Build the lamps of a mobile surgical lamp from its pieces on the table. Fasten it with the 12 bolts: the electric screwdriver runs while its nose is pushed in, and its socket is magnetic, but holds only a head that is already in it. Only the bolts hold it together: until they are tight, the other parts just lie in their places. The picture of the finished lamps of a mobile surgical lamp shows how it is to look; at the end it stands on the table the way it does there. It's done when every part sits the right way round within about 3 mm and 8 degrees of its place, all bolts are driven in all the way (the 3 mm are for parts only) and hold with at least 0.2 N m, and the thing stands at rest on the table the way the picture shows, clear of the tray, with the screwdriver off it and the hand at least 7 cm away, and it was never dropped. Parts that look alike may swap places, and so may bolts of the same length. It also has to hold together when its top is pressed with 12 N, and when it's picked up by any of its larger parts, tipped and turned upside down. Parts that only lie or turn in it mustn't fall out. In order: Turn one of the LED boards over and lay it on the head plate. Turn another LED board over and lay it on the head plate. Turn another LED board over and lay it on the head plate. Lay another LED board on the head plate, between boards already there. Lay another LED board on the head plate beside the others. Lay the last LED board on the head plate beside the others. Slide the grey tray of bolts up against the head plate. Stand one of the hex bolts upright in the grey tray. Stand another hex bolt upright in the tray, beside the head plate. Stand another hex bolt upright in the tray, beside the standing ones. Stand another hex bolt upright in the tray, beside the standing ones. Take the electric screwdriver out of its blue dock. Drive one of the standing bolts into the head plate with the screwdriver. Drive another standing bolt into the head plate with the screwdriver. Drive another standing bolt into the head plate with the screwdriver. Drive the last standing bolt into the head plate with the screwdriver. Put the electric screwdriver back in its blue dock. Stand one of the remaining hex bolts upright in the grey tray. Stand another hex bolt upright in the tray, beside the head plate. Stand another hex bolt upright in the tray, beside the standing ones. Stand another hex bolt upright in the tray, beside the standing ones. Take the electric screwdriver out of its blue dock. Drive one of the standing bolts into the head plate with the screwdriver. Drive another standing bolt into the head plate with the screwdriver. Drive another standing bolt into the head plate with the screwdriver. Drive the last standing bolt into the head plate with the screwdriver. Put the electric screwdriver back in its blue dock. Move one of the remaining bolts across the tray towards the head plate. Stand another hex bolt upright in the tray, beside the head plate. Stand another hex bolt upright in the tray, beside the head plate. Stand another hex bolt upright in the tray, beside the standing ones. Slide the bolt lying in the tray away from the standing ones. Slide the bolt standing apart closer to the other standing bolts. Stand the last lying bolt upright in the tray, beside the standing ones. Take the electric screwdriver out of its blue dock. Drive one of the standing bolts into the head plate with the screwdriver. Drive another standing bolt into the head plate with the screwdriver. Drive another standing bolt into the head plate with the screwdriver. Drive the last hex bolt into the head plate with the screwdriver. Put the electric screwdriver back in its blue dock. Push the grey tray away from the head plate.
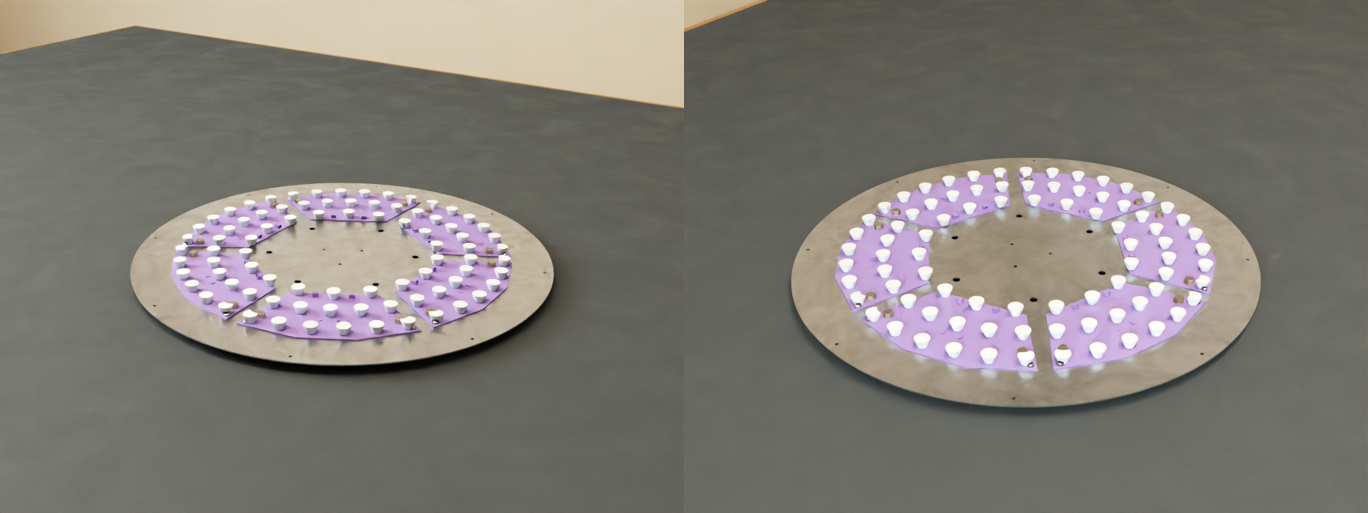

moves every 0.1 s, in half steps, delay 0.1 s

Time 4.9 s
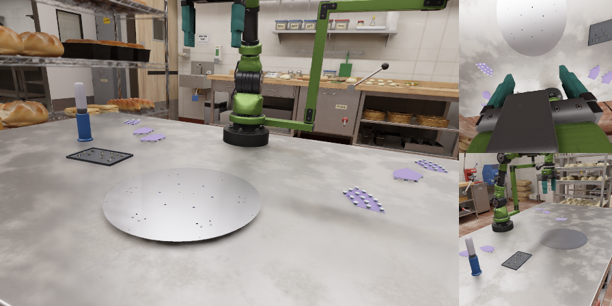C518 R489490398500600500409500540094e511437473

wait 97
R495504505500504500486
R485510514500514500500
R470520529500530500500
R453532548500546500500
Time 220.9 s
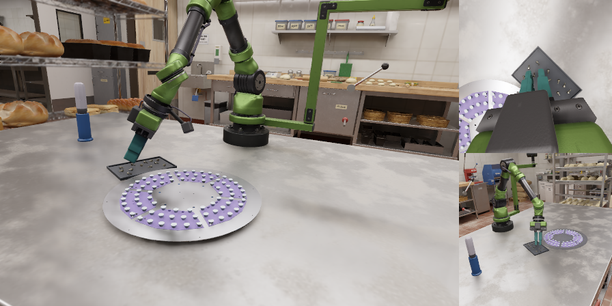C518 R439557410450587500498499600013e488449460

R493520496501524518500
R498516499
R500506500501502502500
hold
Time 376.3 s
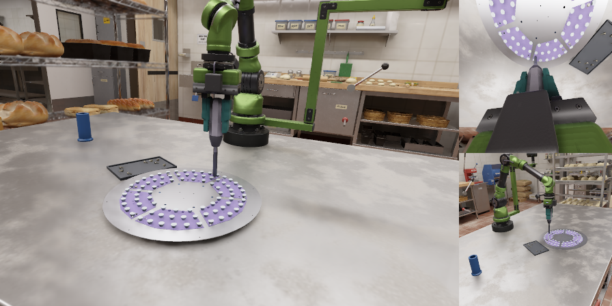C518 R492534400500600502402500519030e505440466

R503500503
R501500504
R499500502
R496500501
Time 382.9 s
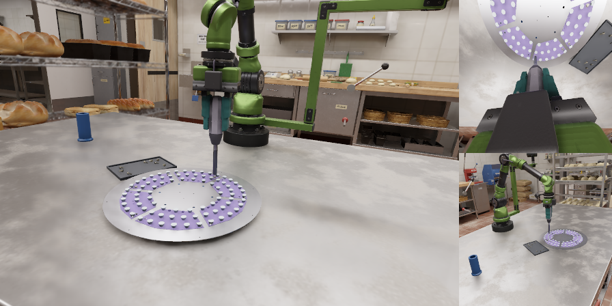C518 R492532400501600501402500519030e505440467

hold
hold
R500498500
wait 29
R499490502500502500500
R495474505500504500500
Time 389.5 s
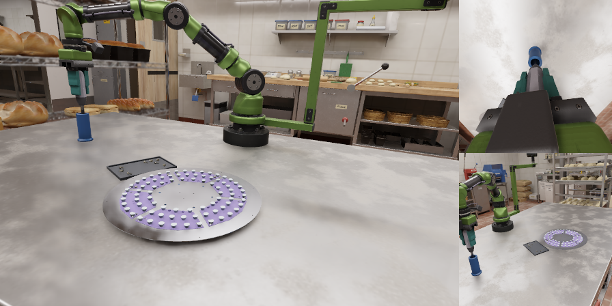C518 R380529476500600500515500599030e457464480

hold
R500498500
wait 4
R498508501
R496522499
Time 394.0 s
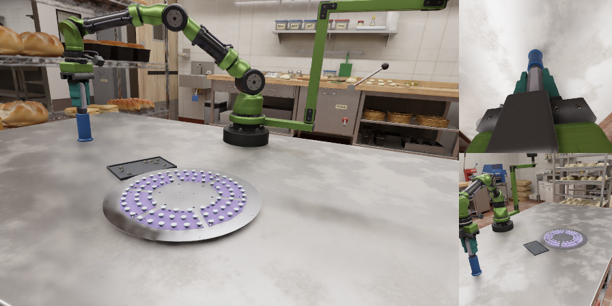C518 R379536475500600500515500599030e456466480

hold
hold
hold
R514498498
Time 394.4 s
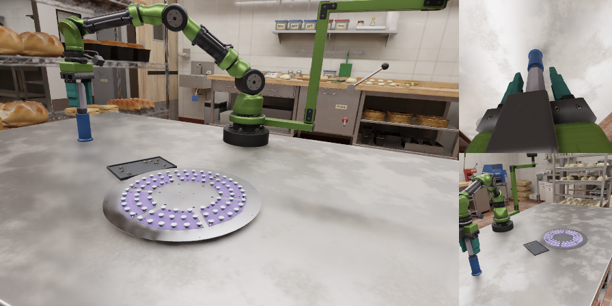C518 R379536475500600500515500599056e456466480

R531494494
R557486489
R581482486
R592486479501504502500
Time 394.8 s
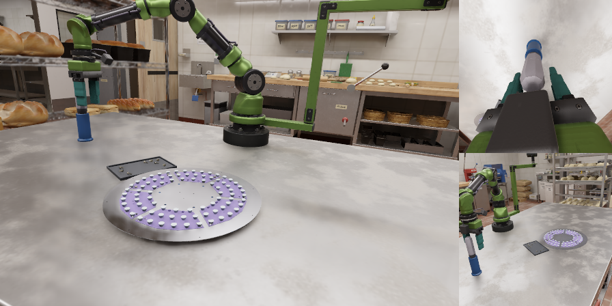C518 R389534474500600500515500599056e462459479

R592494471501508504460
R586506458503512510460
R579518446504518515460
R573526439505522519500
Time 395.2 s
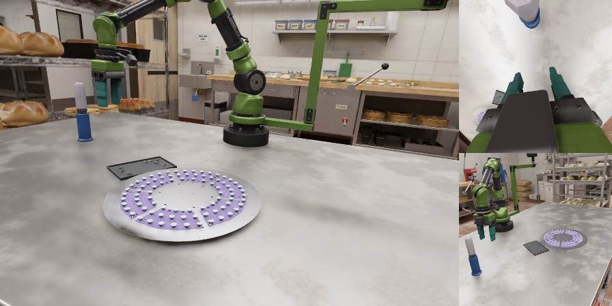C518 R410535465492600502524500597044e484444477

R568530436506524521469
R567532434508526523500
R568532436510526522500e546494469
R567532434510526520500
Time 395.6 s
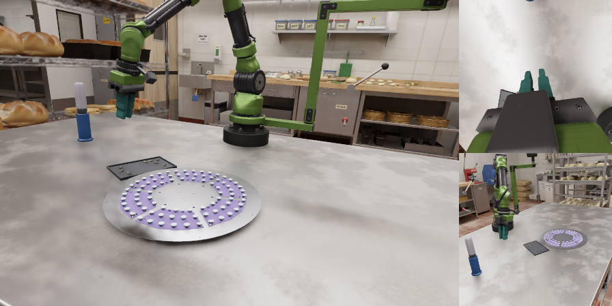C518 R423541453478597510539500592013e494441473

R567534432510526520500
R569534434512526522500
R570530436512526522500
R568530438513526519500
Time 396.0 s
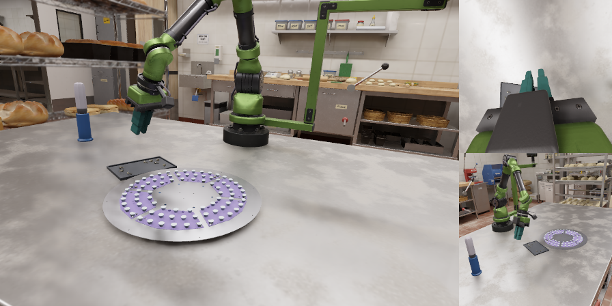C518 R438548438466591523556500583013e503443462

R566532437515526517500
R561532440515524517500
R556530448512522515500
R542530464509516510500
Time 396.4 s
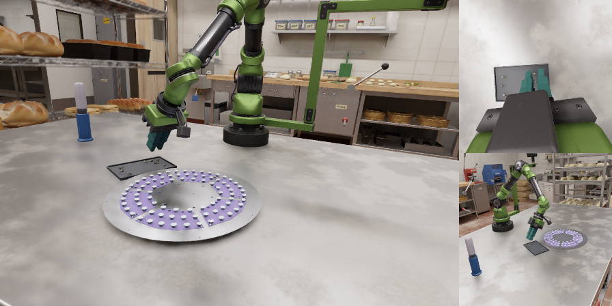C518 R452554425460583540570500571013e513452445

R524532481505508503500
R511524493
R503510497500500500500
hold
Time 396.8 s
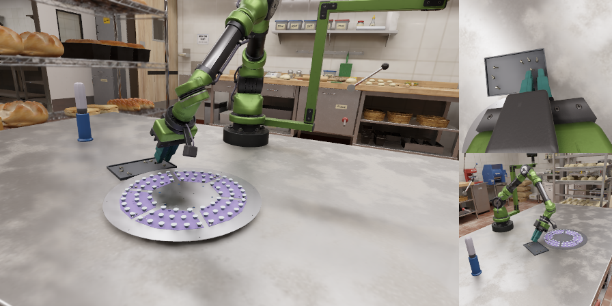C518 R457560421460580545574500567013e517460438

hold
hold
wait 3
R500508500
R502516499
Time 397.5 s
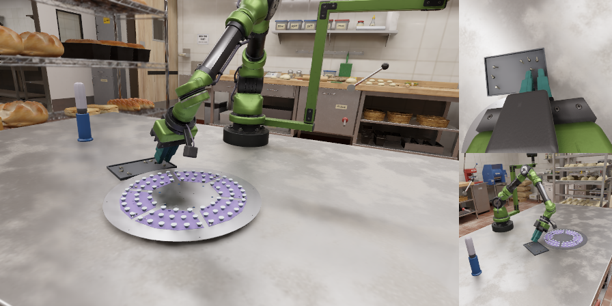C518 R457560421460580545574500567013e517460437

R502512499
R502504499
hold
R500500500498500501497
R500500500498500501508
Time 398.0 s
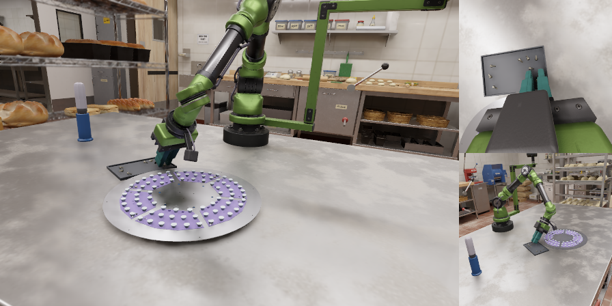C518 R457562421460580545574500567013e517461436

hold
R500500500500500500497
hold
R500500500500500500497
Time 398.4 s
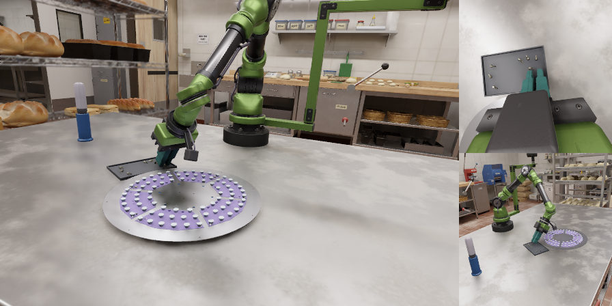C518 R457562421460580544574500567011e517461437

hold
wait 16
R499494498500498500500
R496480493498490499500
R490474484494474493500
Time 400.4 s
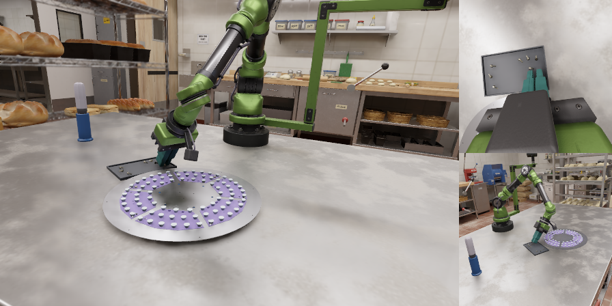C518 R457562421459580544574500568007e517461437

R482484472490452484500
R479494462485432475500
R478498458486424471500
R478500458490422470500
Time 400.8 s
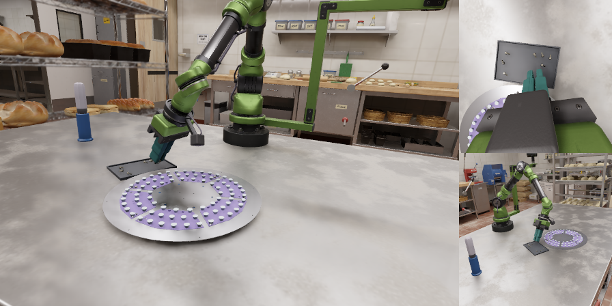C518 R454558415458588523547500588007e513453445

R479500460494420469500
R482500463497420468500
R484498465504420468500
R485498467508420469500
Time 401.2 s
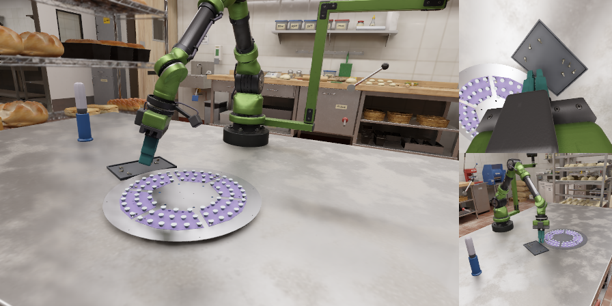C518 R449558407474597497490500599007e497449454

R483498469513424472500
R486502477513436478500
R492514486508458485500
R496520493504478493500
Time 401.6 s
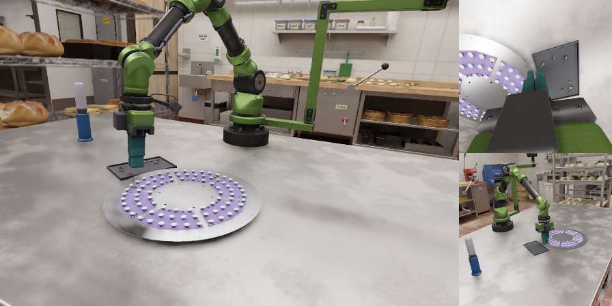C518 R446558400497600497439500580007e481455456

hold
R498504501500498500500
hold
hold
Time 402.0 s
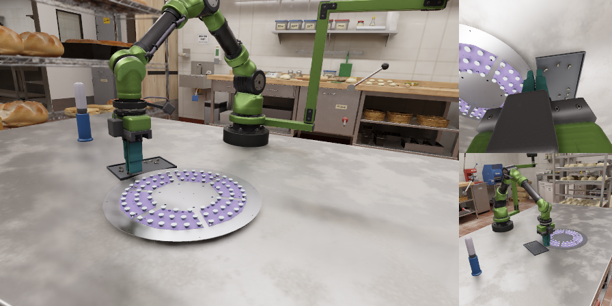C518 R445560399500600499432501573007e478458454

hold
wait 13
R502504501
R505512503502498501500
R510514506
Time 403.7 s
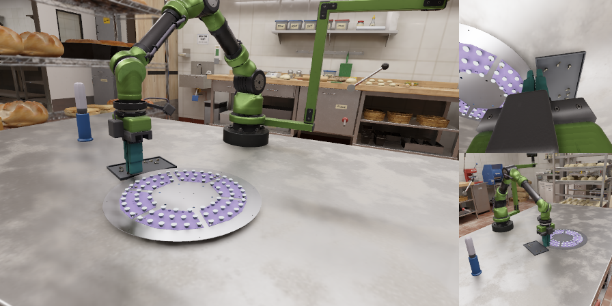C518 R446561400500600499432501573007e478458454

R513508509
R513502511
R514502513
R514500513
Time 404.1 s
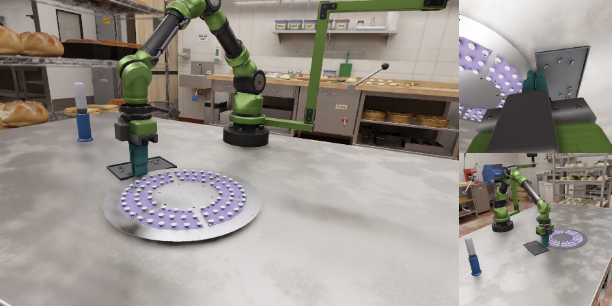C518 R448563402500600500431500572007e479458454

R513500511
R510500508
hold
hold
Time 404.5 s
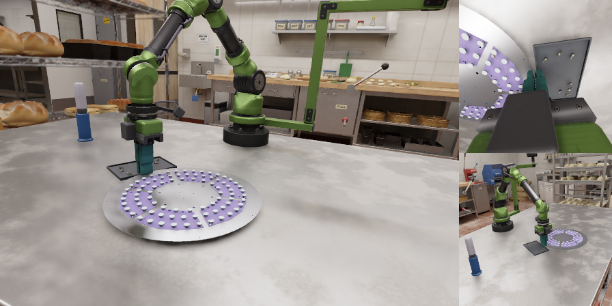C518 R450563404500600500431499572007e481456456

R502500499
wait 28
R502500499499500498503
hold
R499496498
R499492498
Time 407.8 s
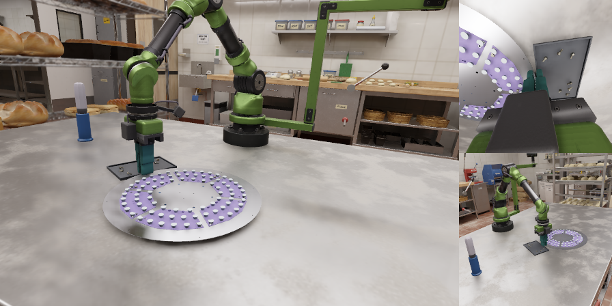C518 R451563404500600500431500572009e481456456

R502484506503504497504
R502476516510508491500
R505478536520514476500e477510508
R510488561532524458500
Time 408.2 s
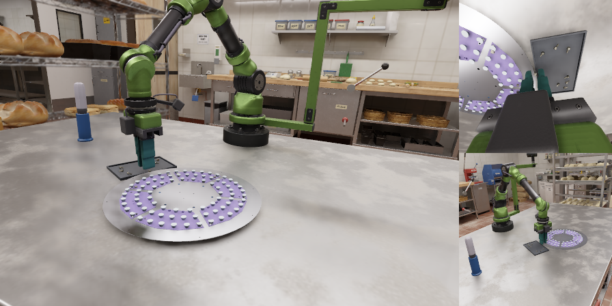C518 R451559406506600505434500575013e481455456

R514494575539530446500
R517494572536532443500
R515500554527526453500
R507514533517514473500
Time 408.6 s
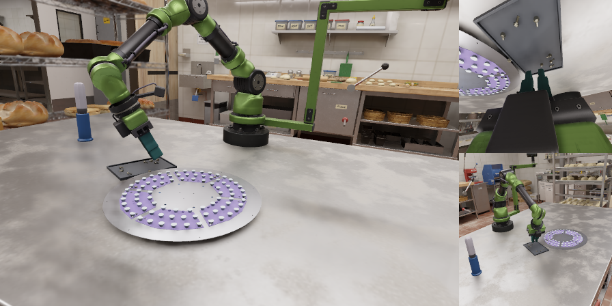C518 R454557421545586524452501588013e471463457

R502520516509506487500
hold
hold
hold
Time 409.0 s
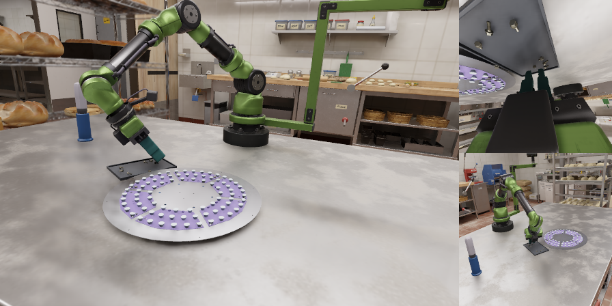C518 R455560424554580527456500590013e466469456

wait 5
R500504500
R498512501
R497514503
R499508502
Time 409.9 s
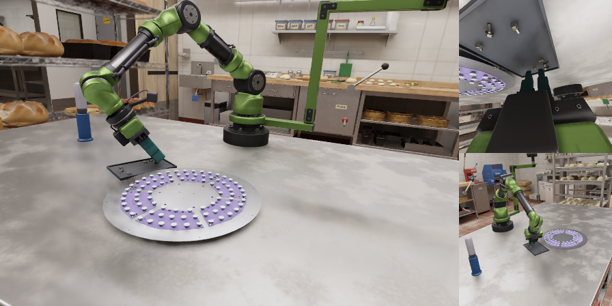C518 R455561424554580527456500590013e465470456

hold
hold
R500500500500500500497
hold
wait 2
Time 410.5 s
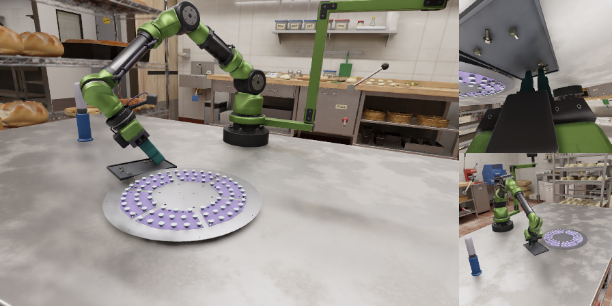C518 R455562424554580527456500590013e465470456

R500500500500500500497
hold
hold
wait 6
R499496498499500502500
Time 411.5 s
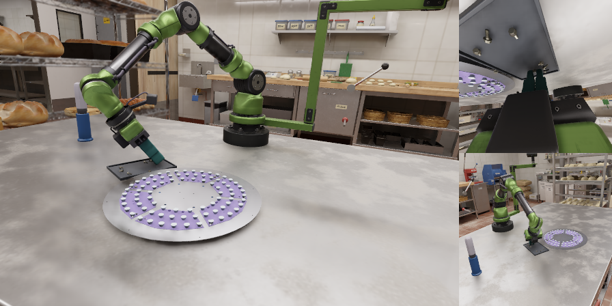C518 R455562424554580526456500590006e465470456

R503482495496498507500
R508474490490492517500
R516480475479486537500
R523492463469480554500
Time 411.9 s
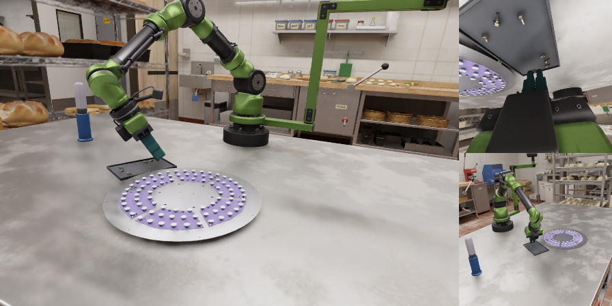C518 R456559422544586524452500588006e469465457

R526496458464480559500
R523500461466482553500
R516510473476488533500
R508516485486492518500
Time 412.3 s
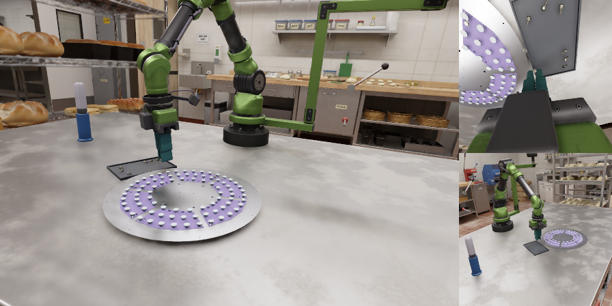C518 R461558414505600504441499580006e486449461

R502512493
hold
hold
hold
hold
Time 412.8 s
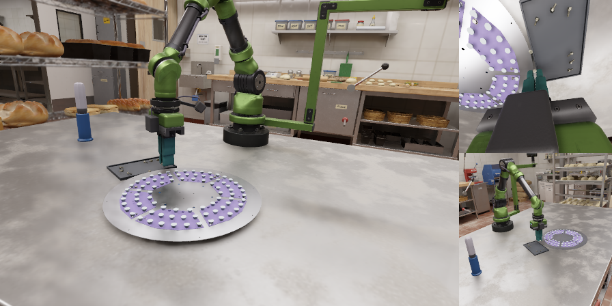C518 R462560413500600501439499579006e488448461

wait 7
R500504500
R498510499498502501500
R495514495
R490510494500502500500
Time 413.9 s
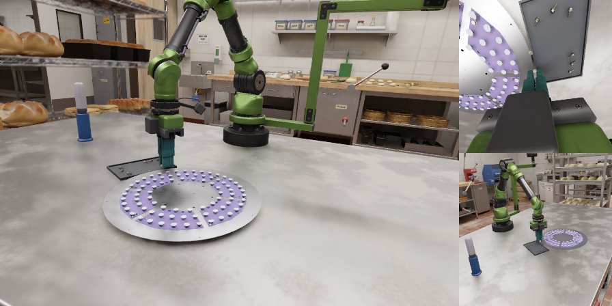C518 R461562413500600500440500580006e488448461

R487504491
R487502489
R487502489
R487500489
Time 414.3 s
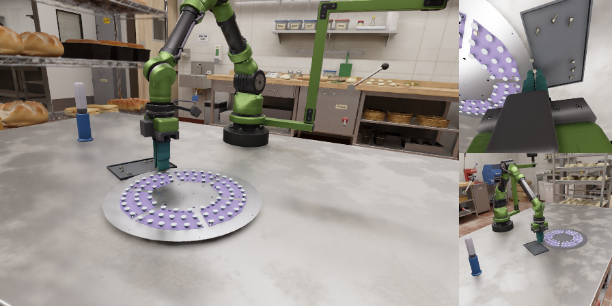C518 R459563411500600500440500580006e486450459

R490498492
hold
R498500499
hold
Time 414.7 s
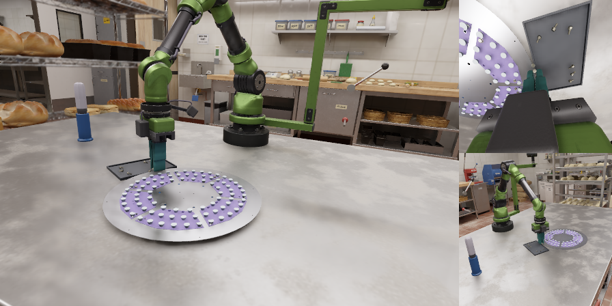C518 R457563409500600500440500580006e485451458

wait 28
R500500500500500500503
hold
R500498500
R500494500
R496486499498504501500
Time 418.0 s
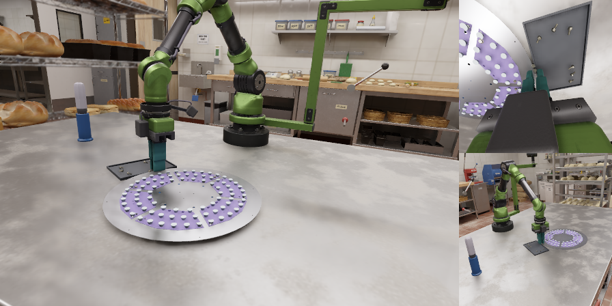C518 R457562409500600500440500580009e485451458

R487478497495510505500
R473478493490524517500
R456486489484542531500
R439494489481556544505
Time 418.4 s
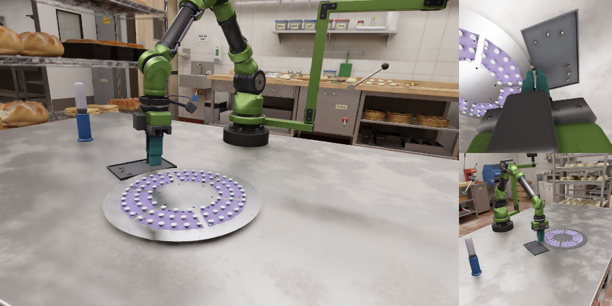C518 R454559408494600496448500585009e488449460

R432496493484562550500
R434496495489560551500
R439494498495556549500
R449498497498546540500
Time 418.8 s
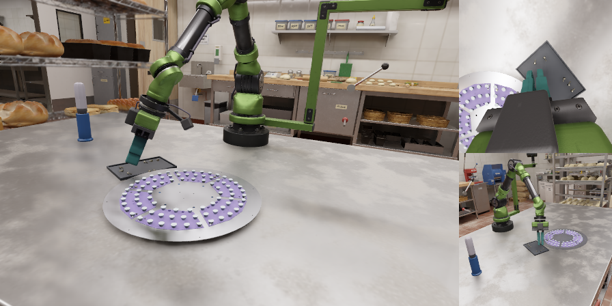C518 R440558407458591496489499599013e501451450

R468510498499528525497
R485518500500512515500
R496512499502504506500
hold
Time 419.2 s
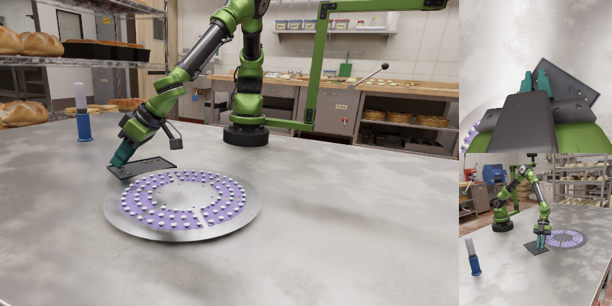C518 R433559407441580507512500599011e511460438

hold
hold
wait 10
R501504502
R501508502e494500500
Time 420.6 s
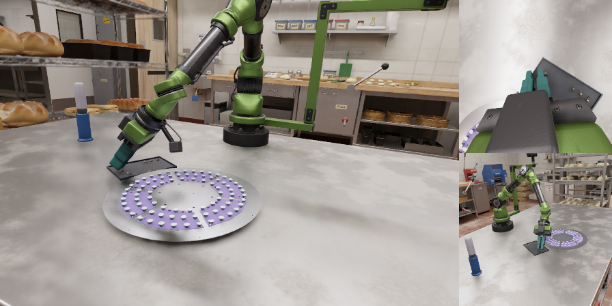C518 R432560407440580508513500599011e511461437

R503508503
R502504506
R501504504
R501508502
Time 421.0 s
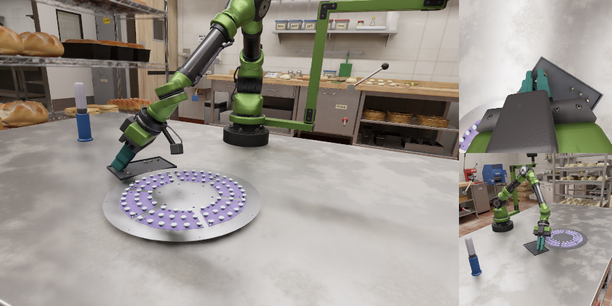C518 R433561407440580508513500599011e511461437

hold
hold
R500502500500500500497
hold
hold
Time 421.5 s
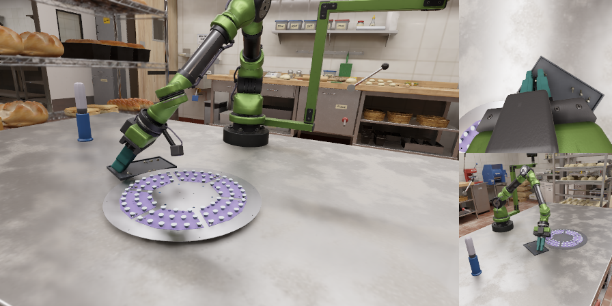C518 R433562408440580508513500599011e511461437

hold
hold
R501502502500500500497
hold
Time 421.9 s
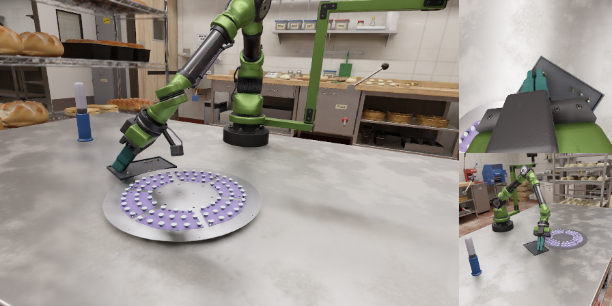C518 R433562408440580508513500599006e511461437

hold
hold
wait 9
R500500500
R501488498499494496500
